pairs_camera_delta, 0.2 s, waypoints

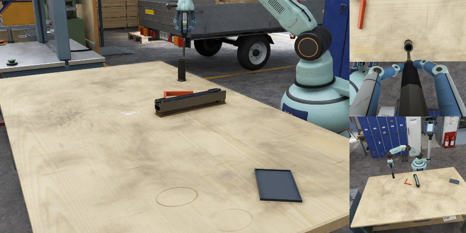R 50 -426 1854, 0 94 34, 5 -34 94, 23, tips 0 -17 145, 22 8 146, -15 10 145. Base. Camera 489, -1 -94 -34

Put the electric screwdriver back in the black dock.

position x=-8 y=+9 z=-2 rotation rx=+0.6 ry=+0.0 rz=+0.3 grip=-15 thumb thumb_x=+0 thumb_y=+25 thumb_z=-15 index index_x=-37 index_y=-20 index_z=-28 middle middle_x=+31 middle_y=-17 middle_z=-25
